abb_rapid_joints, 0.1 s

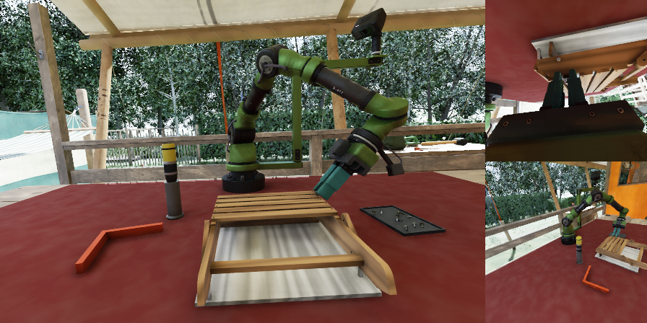R joints -23 47 31 85 -84 111 117, 371 194 89, 4 -65 -76, 100 6 0, 13. Camera 864 39 243, -99 -4 -16, -4 100 -5
MoveAbsJ [-22.6,47.1,30.9,84.8,-83.7,111.2,117.3], vmax, fine, tool0;
g_MoveTo 12.8;

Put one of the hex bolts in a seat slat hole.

MoveAbsJ [-22.6,47.2,30.8,84.8,-83.7,111.1,117.3], vmax, fine, tool0;
g_MoveTo 21.1;
